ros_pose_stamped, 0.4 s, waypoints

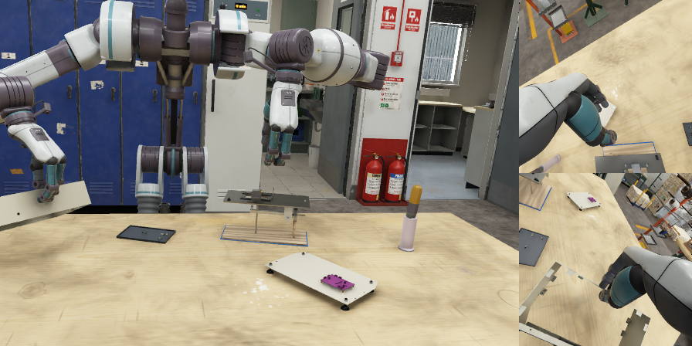R 567 -316 179, -4 -10 -99, 66 75 -11, 2, tips 21 46 153, 30 68 155, 6 70 154. L 632 225 314, -46 -9 -88, -88 -5 46, 56, tips 21 -16 153, 29 -94 155, 6 -92 155. Base. Camera 1734 -21 532, -95 19 -24, 18 98 6
right_pose: {position: {x: 0.5665, y: -0.3162, z: 0.1793}, orientation: {x: -0.351, y: -0.935, z: 0.056, w: 0.002}}
right_gripper: {position: 0.0022}
right_thumb: {thumb_x: 0.0214, thumb_y: 0.0463, thumb_z: 0.1527}
right_index: {index_x: 0.0296, index_y: 0.0683, index_z: 0.1549}
right_middle: {middle_x: 0.0061, middle_y: 0.0696, middle_z: 0.1537}
left_pose: {position: {x: 0.6315, y: 0.2249, z: 0.3144}, orientation: {x: 0.710, y: -0.662, z: -0.140, w: 0.196}}
left_gripper: {position: 0.0560}
left_thumb: {thumb_x: 0.0213, thumb_y: -0.0164, thumb_z: 0.1533}
left_index: {index_x: 0.0295, index_y: -0.0936, index_z: 0.1546}
left_middle: {middle_x: 0.0060, middle_y: -0.0920, middle_z: 0.1546}
base: {forward: 0.0000, left: 0.0000, turn_left: 0.000}

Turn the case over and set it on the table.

right_pose: {position: {x: 0.5880, y: -0.2497, z: 0.2301}, orientation: {x: -0.292, y: -0.948, z: -0.108, w: -0.063}}
right_gripper: {position: 0.0000}
right_thumb: {thumb_x: 0.0224, thumb_y: 0.0633, thumb_z: 0.1467}
right_index: {index_x: 0.0291, index_y: 0.0554, index_z: 0.1500}
right_middle: {middle_x: 0.0060, middle_y: 0.0645, middle_z: 0.1513}
left_pose: {position: {x: 0.6468, y: 0.1878, z: 0.3333}, orientation: {x: 0.764, y: -0.541, z: -0.168, w: 0.308}}
left_gripper: {position: 0.0430}
left_thumb: {thumb_x: 0.0214, thumb_y: -0.0262, thumb_z: 0.1523}
left_index: {index_x: 0.0295, index_y: -0.0848, index_z: 0.1536}
left_middle: {middle_x: 0.0060, middle_y: -0.0879, middle_z: 0.1536}
